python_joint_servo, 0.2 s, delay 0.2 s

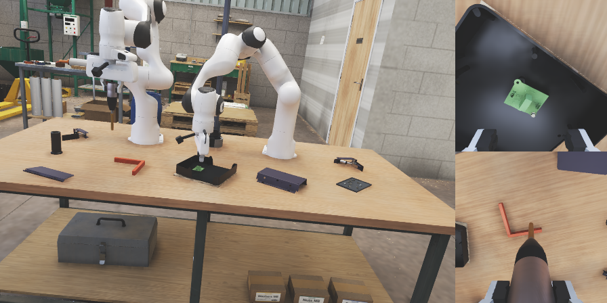R joints 18 -20 -21 139 -8 60 16, 499 -390 329, 0 0 -100, -24 -97 0, 37. L joints 99 38 -49 125 49 39 116, 428 -39 75, 0 0 -100, -98 -20 0, 60. Camera 1781 46 527, -95 2 -30, -1 99 10
right.servo_j([0.314, -0.342, -0.361, 2.420, -0.136, 1.047, 0.281])
right.gripper.move(0.037)
left.servo_j([1.721, 0.670, -0.857, 2.178, 0.859, 0.675, 2.028])
left.gripper.move(0.060)

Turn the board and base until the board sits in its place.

right.servo_j([0.314, -0.344, -0.360, 2.419, -0.137, 1.049, 0.282])
right.gripper.move(0.027)
left.servo_j([1.741, 0.647, -0.884, 2.187, 0.829, 0.689, 2.048])
